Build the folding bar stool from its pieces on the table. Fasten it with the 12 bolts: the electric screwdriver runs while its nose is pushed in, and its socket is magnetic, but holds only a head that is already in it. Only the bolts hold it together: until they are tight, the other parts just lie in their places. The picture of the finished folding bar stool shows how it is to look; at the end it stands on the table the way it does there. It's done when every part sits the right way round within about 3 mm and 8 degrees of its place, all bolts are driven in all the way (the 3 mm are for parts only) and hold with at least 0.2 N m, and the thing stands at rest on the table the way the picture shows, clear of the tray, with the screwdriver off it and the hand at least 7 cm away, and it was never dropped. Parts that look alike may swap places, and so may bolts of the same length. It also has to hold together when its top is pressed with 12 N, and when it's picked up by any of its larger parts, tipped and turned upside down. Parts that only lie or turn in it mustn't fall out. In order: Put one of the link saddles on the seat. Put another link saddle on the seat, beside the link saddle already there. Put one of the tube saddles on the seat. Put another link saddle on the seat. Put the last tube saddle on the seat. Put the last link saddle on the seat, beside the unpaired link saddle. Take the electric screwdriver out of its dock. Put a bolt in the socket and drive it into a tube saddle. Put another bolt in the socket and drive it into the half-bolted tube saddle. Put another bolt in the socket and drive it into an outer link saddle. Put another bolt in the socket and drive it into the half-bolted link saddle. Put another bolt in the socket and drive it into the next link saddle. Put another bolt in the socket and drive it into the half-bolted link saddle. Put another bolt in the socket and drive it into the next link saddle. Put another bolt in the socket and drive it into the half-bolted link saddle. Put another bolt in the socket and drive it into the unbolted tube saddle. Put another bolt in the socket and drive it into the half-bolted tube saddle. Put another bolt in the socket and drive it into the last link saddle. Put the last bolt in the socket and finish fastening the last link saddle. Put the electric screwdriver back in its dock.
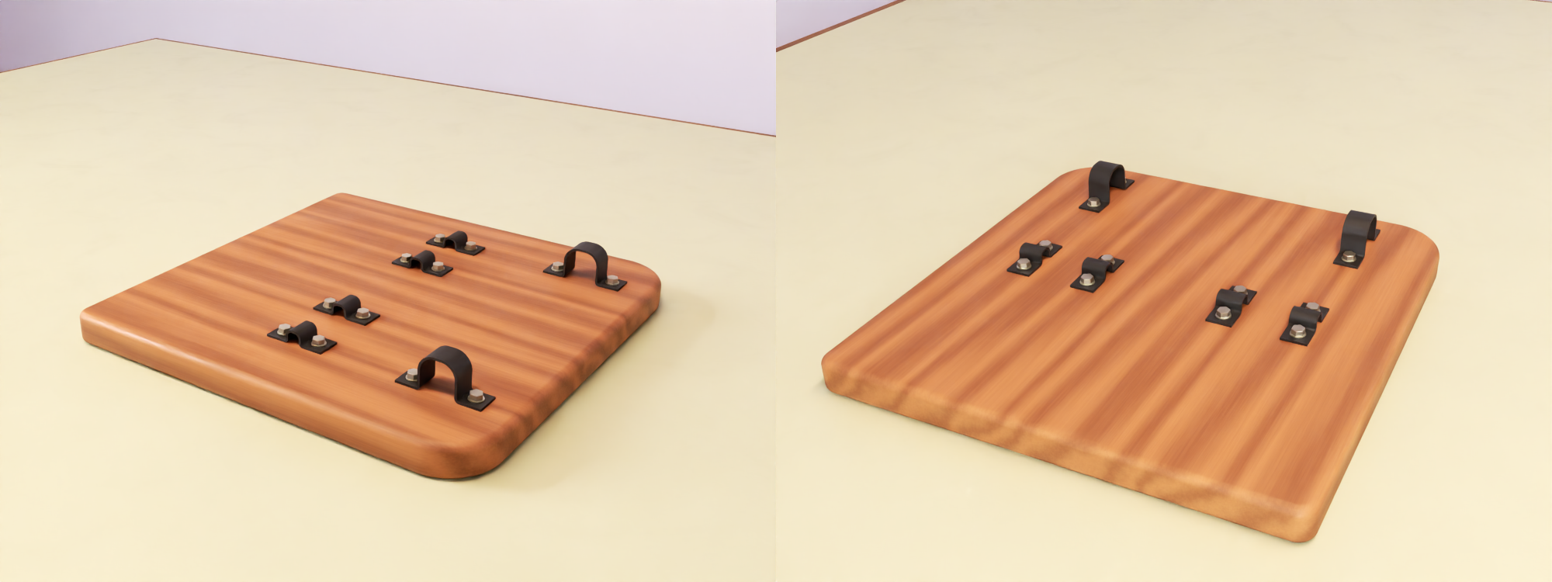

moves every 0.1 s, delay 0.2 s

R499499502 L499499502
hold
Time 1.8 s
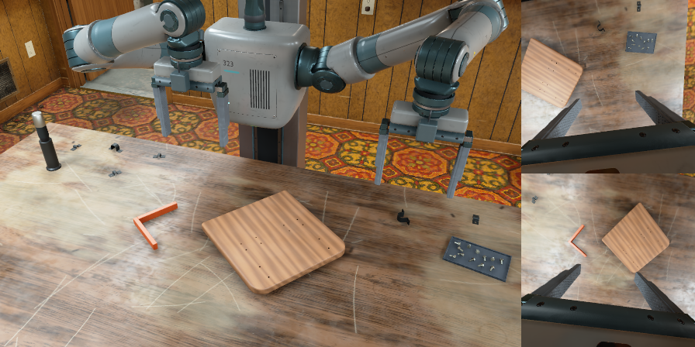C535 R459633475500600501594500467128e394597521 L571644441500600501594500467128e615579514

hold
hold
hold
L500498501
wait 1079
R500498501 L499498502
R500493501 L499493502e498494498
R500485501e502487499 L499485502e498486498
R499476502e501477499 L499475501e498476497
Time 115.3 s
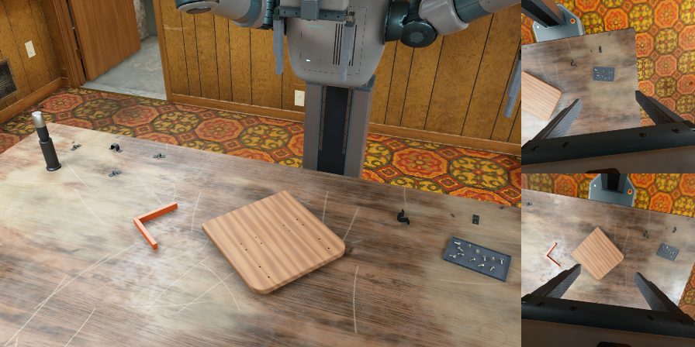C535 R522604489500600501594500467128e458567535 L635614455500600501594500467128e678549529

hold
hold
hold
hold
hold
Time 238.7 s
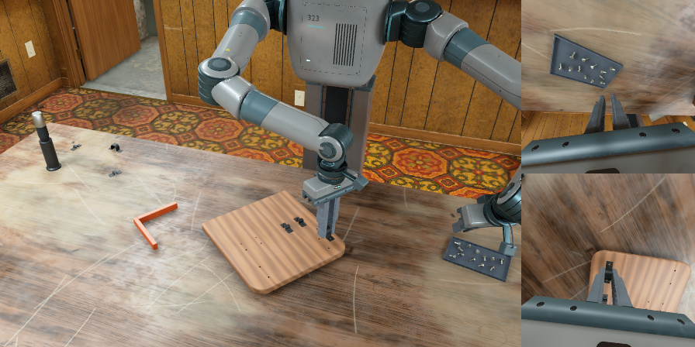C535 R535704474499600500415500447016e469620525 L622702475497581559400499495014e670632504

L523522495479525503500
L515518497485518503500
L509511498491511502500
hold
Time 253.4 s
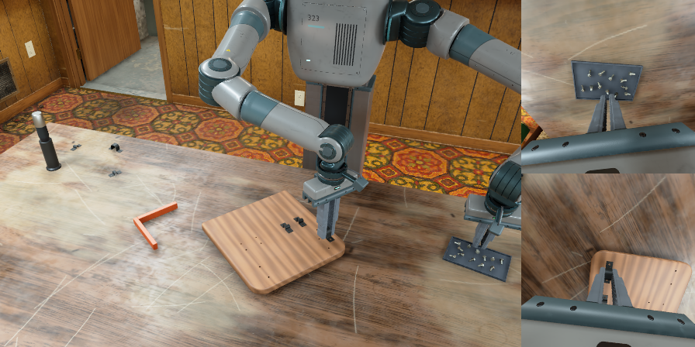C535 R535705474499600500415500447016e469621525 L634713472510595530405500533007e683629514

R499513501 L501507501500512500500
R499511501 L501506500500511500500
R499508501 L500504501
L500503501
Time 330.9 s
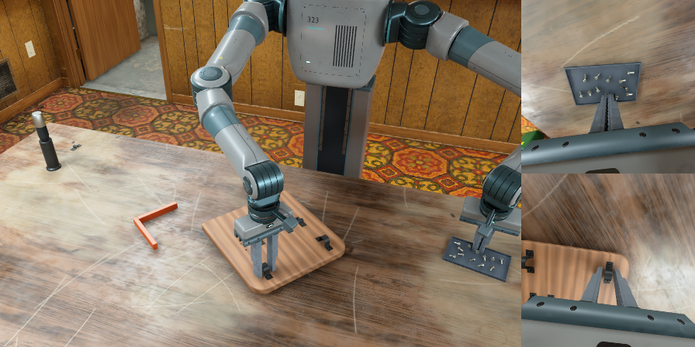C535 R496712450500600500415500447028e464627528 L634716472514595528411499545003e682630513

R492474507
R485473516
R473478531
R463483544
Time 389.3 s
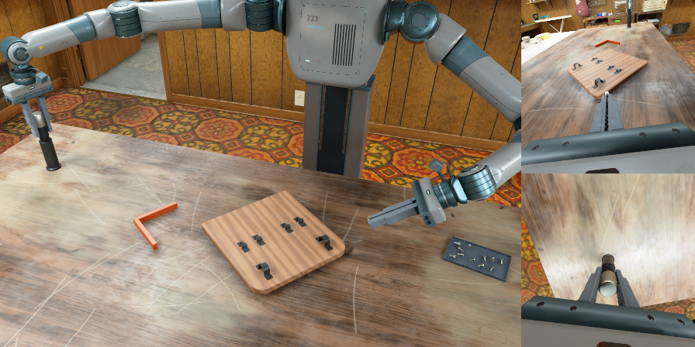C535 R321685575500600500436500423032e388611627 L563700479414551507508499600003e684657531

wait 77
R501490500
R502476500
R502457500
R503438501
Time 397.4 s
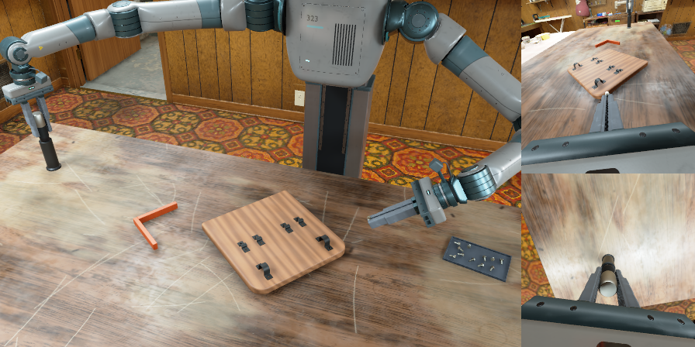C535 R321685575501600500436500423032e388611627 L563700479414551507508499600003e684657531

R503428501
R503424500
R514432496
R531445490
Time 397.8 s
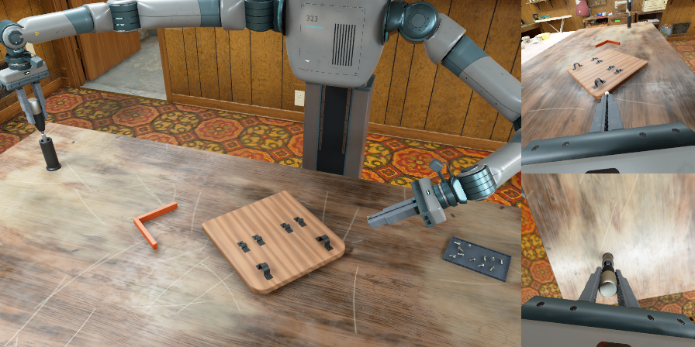C535 R321671575500600500437500423032e388606628 L563700479414551507508499600003e684657531

R549461485
R561475482
R568486479
R572494476e501500518
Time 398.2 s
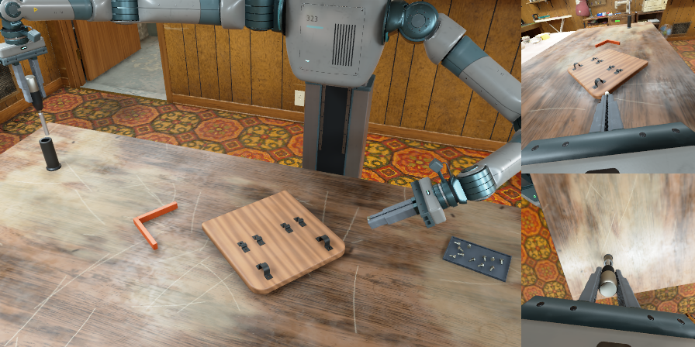C535 R327653572500600500436500423032e388601630 L563700479414551508508499600003e684657531

R573498474
R574499473
R574500472500501499500
R574499472500503499500
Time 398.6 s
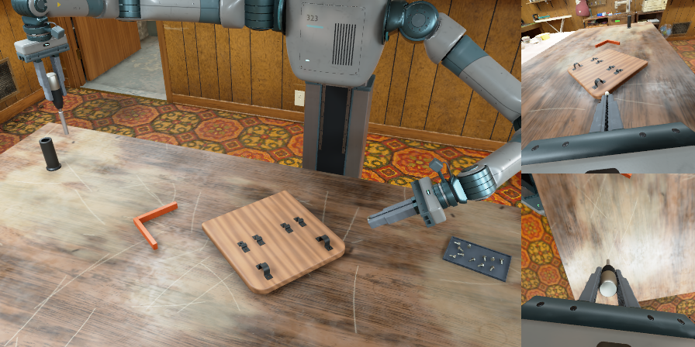C535 R347650565499600500436499423032e389602638 L563700479414551507508499600003e684657531

R575499471500507499500
R575500472500511499500
R576501473500514499500e499498479
R576501473500516499500
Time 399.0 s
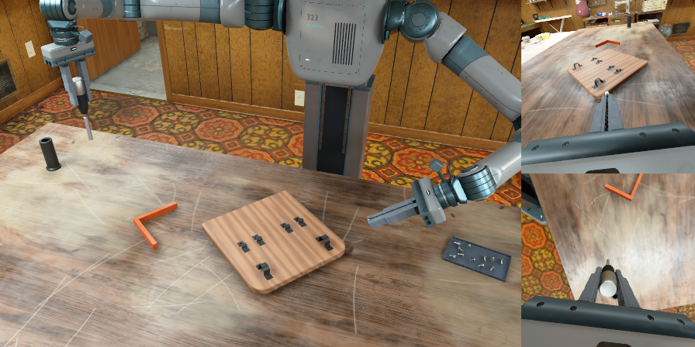C535 R368650556499600500435499424032e389602637 L563700479414551508508499600003e684657531

R575501474499517499500
R575502474499518498500e501496467
R574502474499518499500
R575502474500518499500
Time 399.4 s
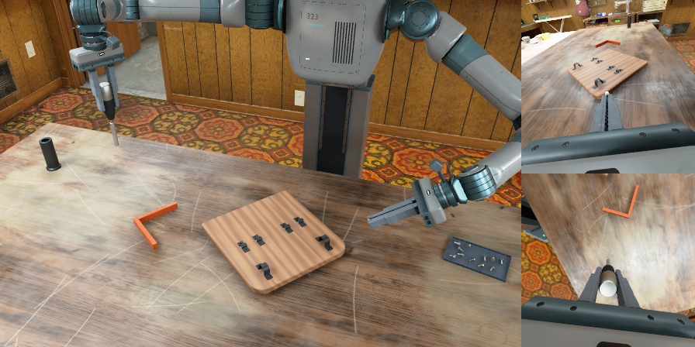C535 R388650549499600500425499434032e388601631 L563700479414551508508499600003e684656532

R575501473500518499500
R575500473500518499500e507494448
R574499472500518499500
R572498472500518499500
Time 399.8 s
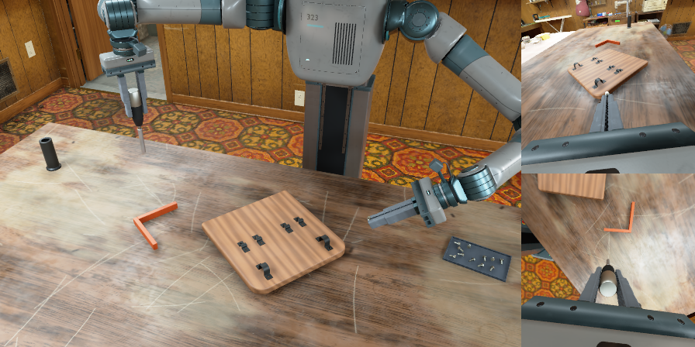C535 R412651539499600500413499451032e389600619 L563700479414551507508499600003e684656531

R572499472500518499500
R572500473500517499500
R573502474500517500500e522493437
R573501475500518500500
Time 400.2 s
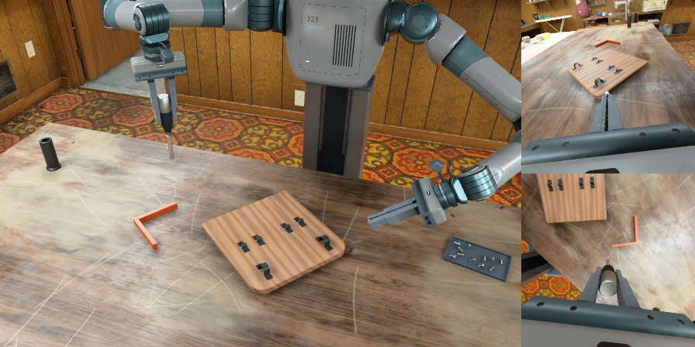C535 R434651530500600500405500468032e392599603 L563700479414551507508499600003e684657531

R573500475500518500500
R573499474499518500500
R573499474499518499500
R573500474499518499500e542492438
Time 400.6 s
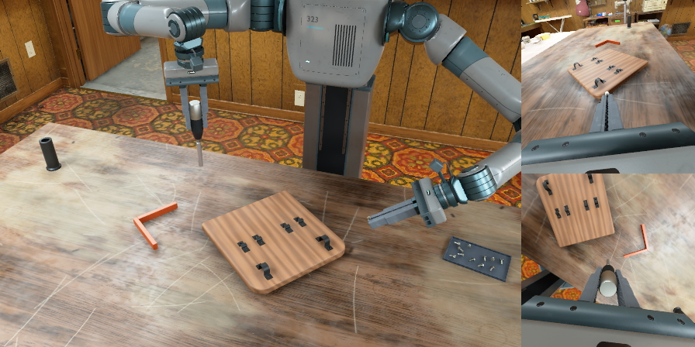C535 R452652523499600501401500484032e399596583 L563700479414551508508499600003e684657531

R573500475500518499500
R572501475500517500500
R573501474499517500500
R573500472499517500500
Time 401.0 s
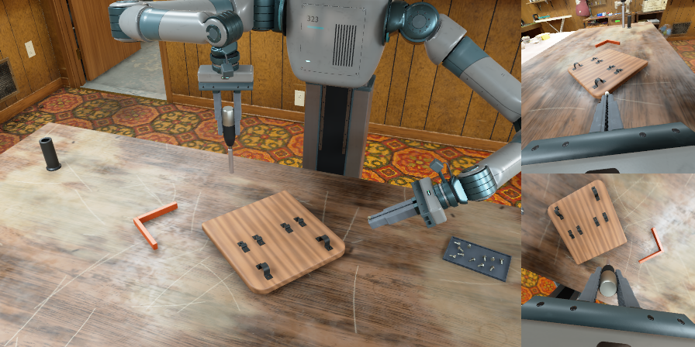C535 R477652513500600501400500505032e410594564 L564700479414551508508499600003e684657531

R573500472499518500500
R572499472499518500500
R571500473499518500500e562494458
R570500474499518499500
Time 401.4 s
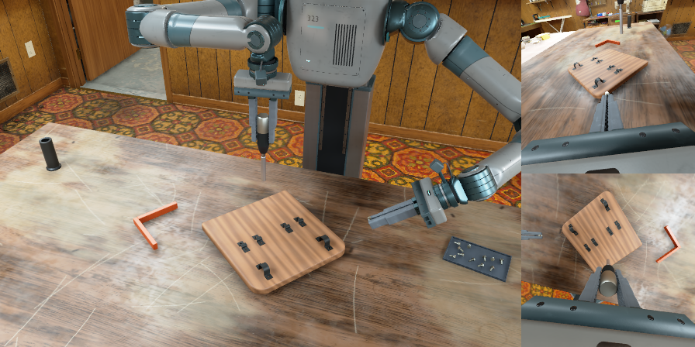C535 R499653504499600501403499523032e426592547 L564700479414551508508499600003e684657531

R570499475499518499500
R570498474499518499500
R570497474499517500500
R571498474499517500500
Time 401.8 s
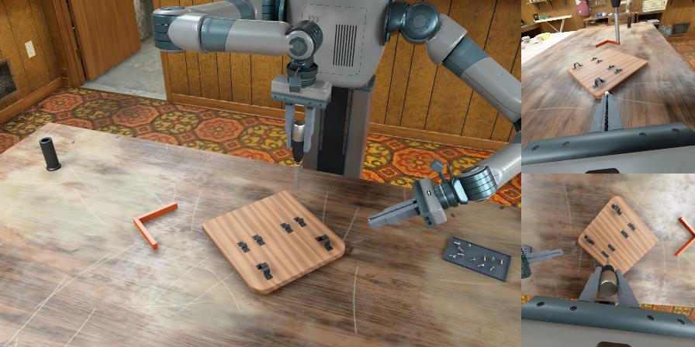C535 R520654496499600501409499541032e445591535 L564700479414551508508499600003e684657531

R570498475499517500500
R567499476499518500500
R559503479499517500500
R550509483499515499500
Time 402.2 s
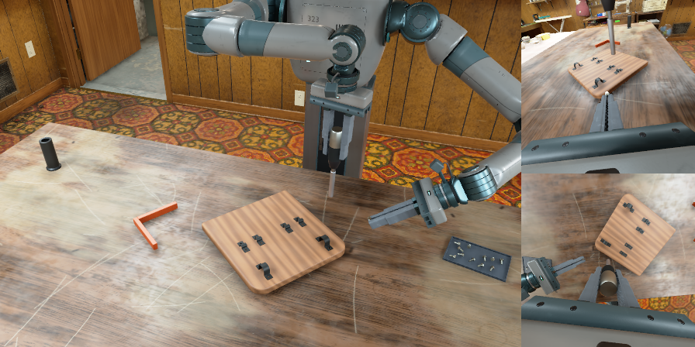C535 R542653487499600501418499557032e467590526 L564700479414551508508499600003e684657531

R537513488499512499500
R525513492499508499500
R514511495
R508507497
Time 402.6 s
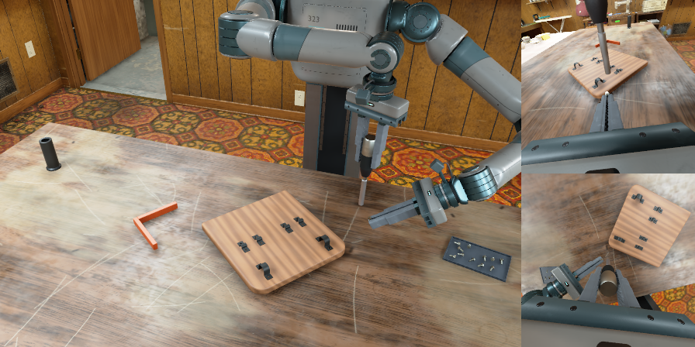C535 R558656481499600501428499570032e485591523 L564700479414551508508499600003e684657531

R504504498
R502502500
R501500501
hold
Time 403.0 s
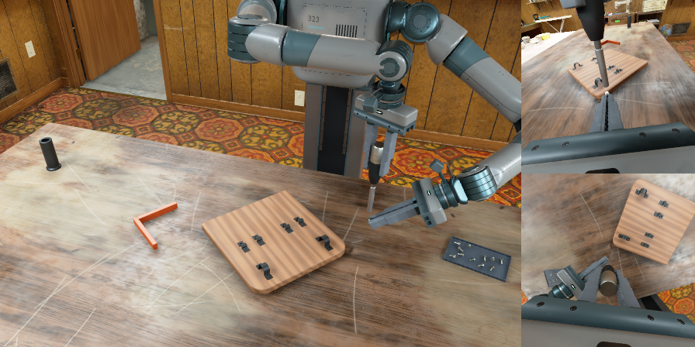C535 R562659479500600501431499572032e489593522 L564700479414551508508499600003e684657531

hold
hold
hold
hold
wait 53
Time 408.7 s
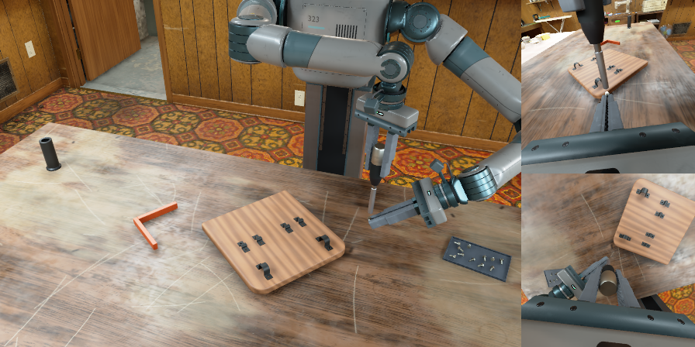C535 R563659479500600501431499572032e489593522 L564700479414551508508499600003e684657531

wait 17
R500500501
R500504501
R501507501
R501508501
R500507501
R500504501
hold
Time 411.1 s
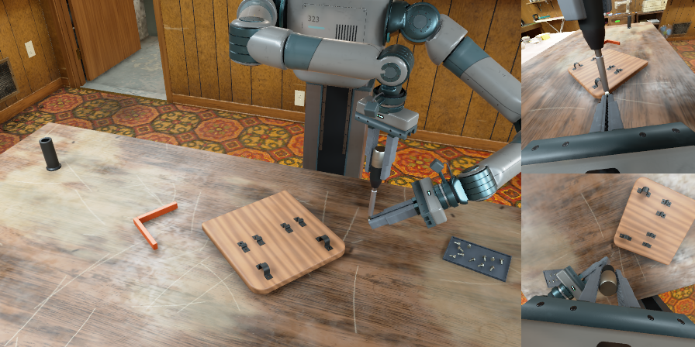C535 R563662479500600501431499572032e489594522 L564700479414551508508499600003e684657531

L499498501
R499499501
R499499502
R499500502
hold
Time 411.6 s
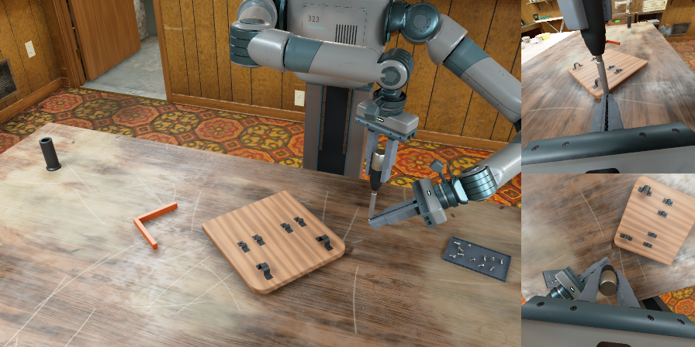C535 R563663479500600501431499572032e490595522 L564700479414551508508499600003e684657531

R499500502500498500500
R499500502500494500500
R499499502500490500500
R499499502500487500500 L500498501500500501500
R499499501500486500500
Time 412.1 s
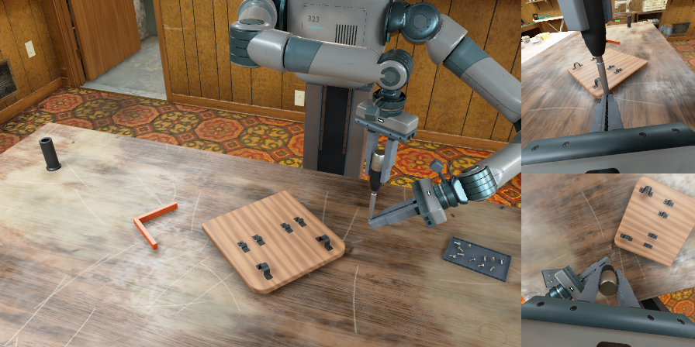C535 R563663479500600501430499571032e489595522 L564700479415551508508499600003e684657531

R500499501500486500500
R500499501500485500500
R500499501500485500500
R499500501500485500500
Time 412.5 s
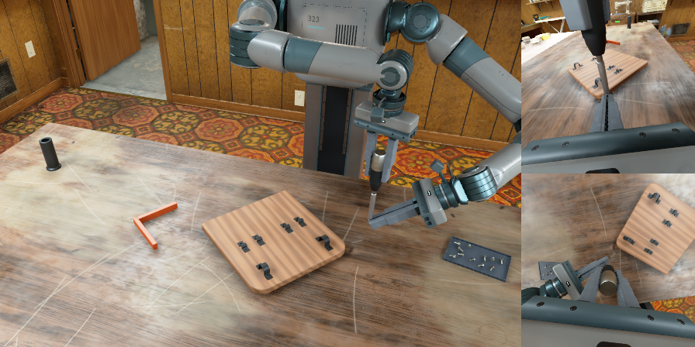C535 R563663479500600501420499559032e489595522 L564700479414551508508499600003e684657531

R499500502500485500500
R499500502500485500500
R499499502499485500500
R499499501500485500500
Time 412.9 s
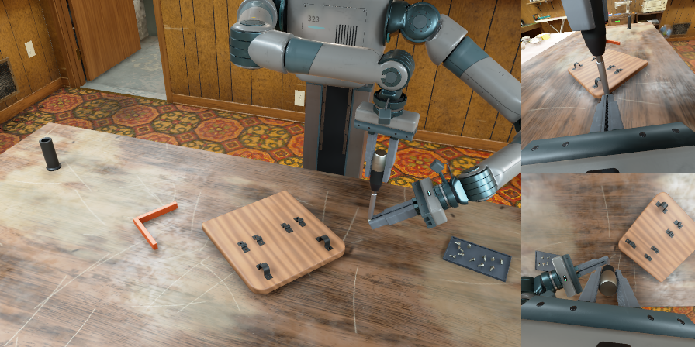C535 R563663479499600501411499546032e490596522 L564700479414551508508499600003e684657531

R499499501500485499500
R499499501500485499500
R499499502500485499500
R499499502499485500500
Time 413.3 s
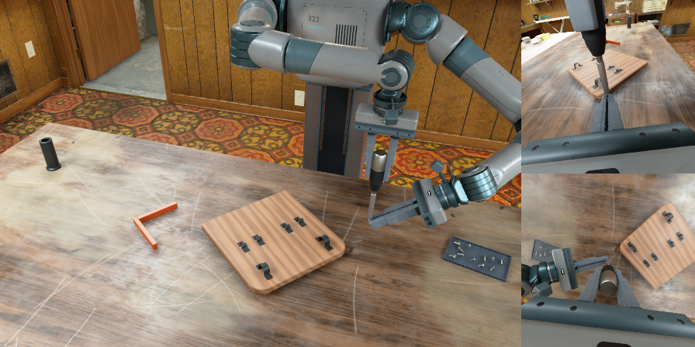C535 R563664479499600501405499531032e490596522 L564700479414551508508499600003e684657531

R499499502500485500500
R499498502500486500500
R499498501500486500500
R499498501500485500500
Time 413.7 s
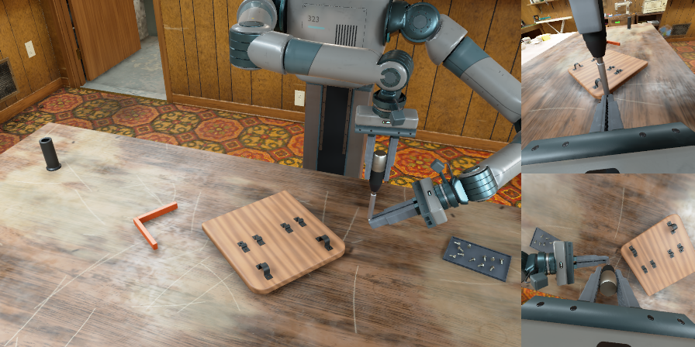C535 R563664479500600501401500516032e489596521 L564700479414550508508499600002e684657531

R499498501500485500500
R499498502500485500500
R499497502500485500500
R499497502500487500500
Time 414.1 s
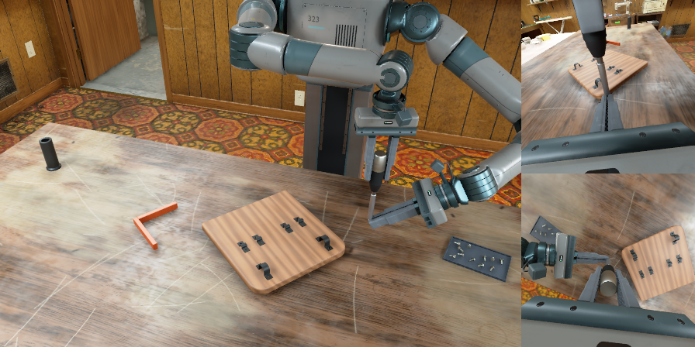C535 R563664479500600501400500501032e489597521 L564700479414550508508499600002e684657531

R499497502500491500500
hold
hold
hold
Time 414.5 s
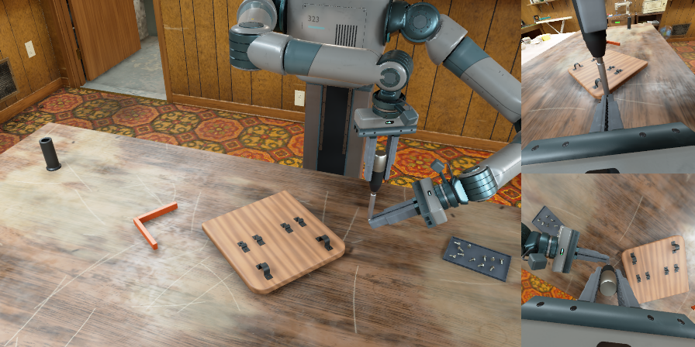C535 R563664479500600501401500488032e489597521 L564700479414550508508499600003e684657531

hold
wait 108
L499500501500500499514
L499500501500500499506
hold
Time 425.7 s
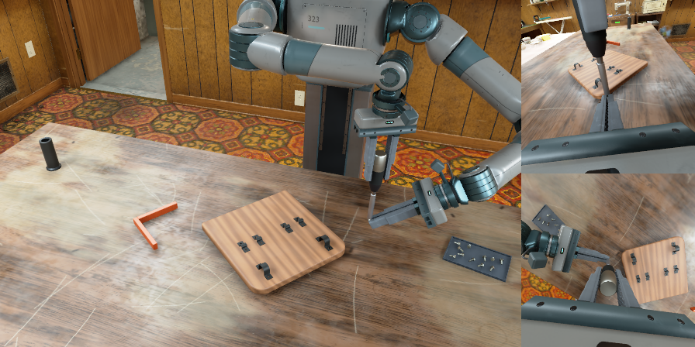C535 R563664479500600501401500487032e489597521 L564700479414550508508499600003e684657531

hold
L499498502
hold
R498493501
R496483500
R484479495
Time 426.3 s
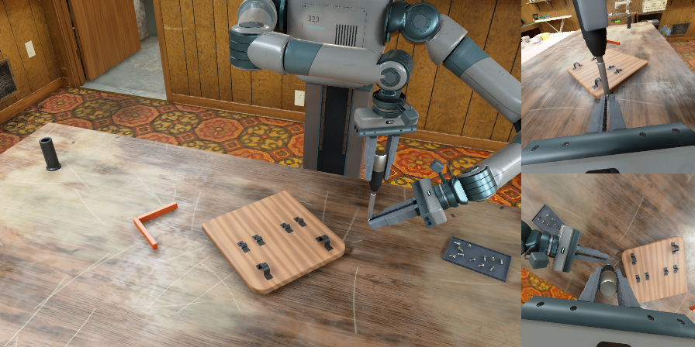C535 R563664479500600501401500487032e489597521 L564700479414551508508499600007e684657531

R465484488
R449496483 L502499501
R441510481 L507499500
R445520483 L515499500
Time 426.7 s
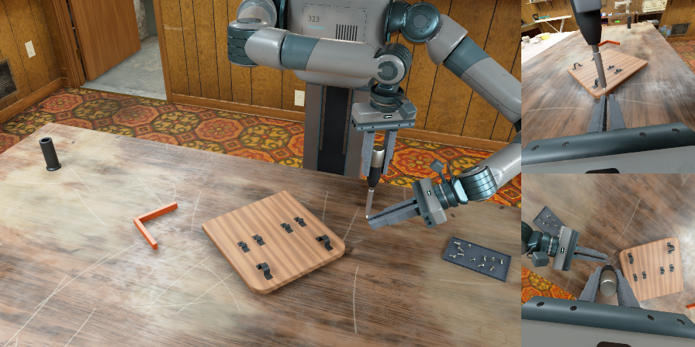C535 R560659477499600501401500487032e487594522 L564700479414551508508499600007e684657531

R454526486 L524499499500501499500
R467525490 L532499497499506496500
R478522494 L538500493499513492500
R487516497 L541501489497521488500
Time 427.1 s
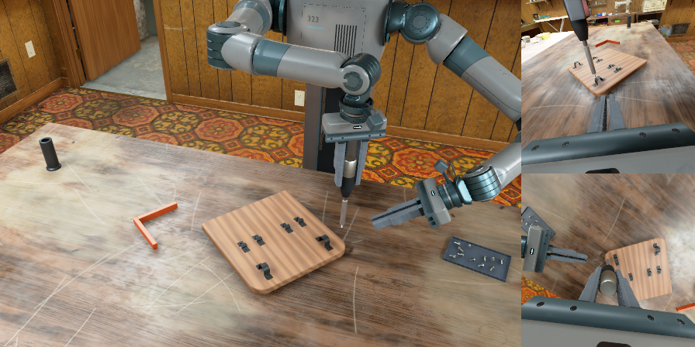C535 R543664472500600501401500487032e475597523 L567700479414551508508499600007e686656532

R492510499 L543501486496529484500
L544502485494533481500
L544501484492536480500
L543501483490537480500
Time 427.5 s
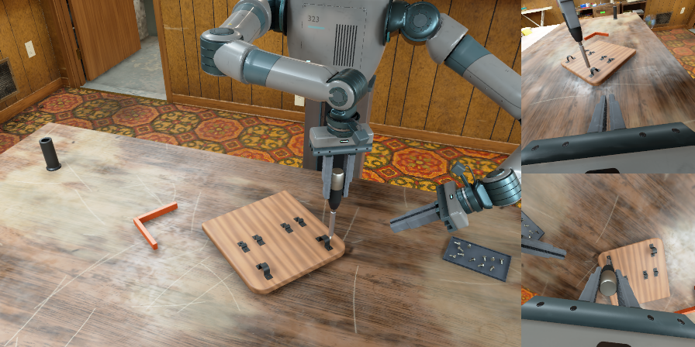C535 R538670470500600501401500487032e472601524 L579701476422559520525500597007e685652528

L542501483488538480500
L542502482486538481500
L542502482484538482500
L542502482482537484500
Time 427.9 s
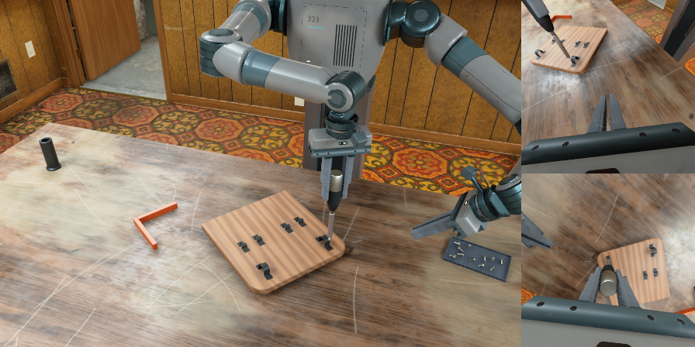C535 R537671470500600501401500487032e471601524 L592702470446575539559501581007e675649516

L542502482481537485500
L541502481480537488500
L539502481479538490500
L539502481478538492500
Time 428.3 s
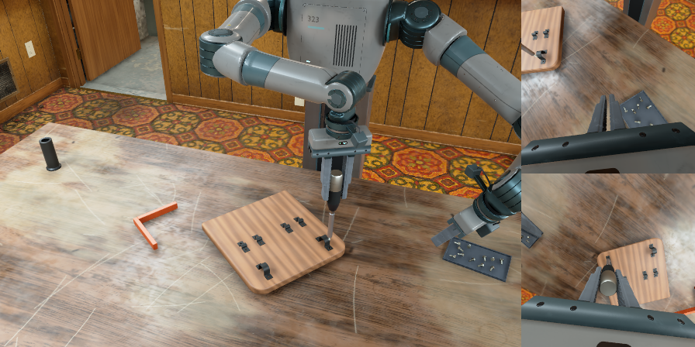C535 R537671470500600501401500487032e471601524 L604703464475589539585501552007e670644509

L538503482478537494500
L538504483477537497500e526485516
L537505485477537499500
L534507487477537501500
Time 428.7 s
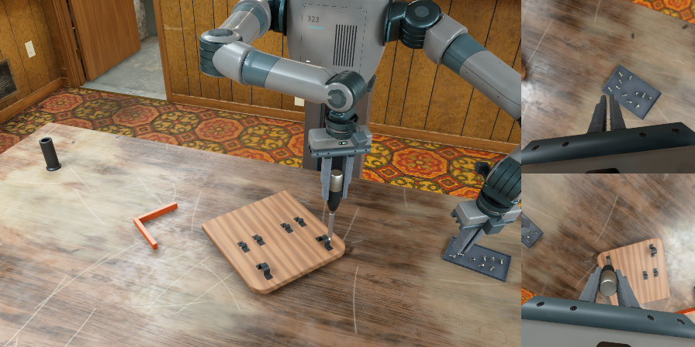C535 R537671470500600501401500487032e471601524 L616704458496597524599500516007e672640509

L529509490478537503500
L524511492478537506500
L519512495479537508500
L514511497481535509500
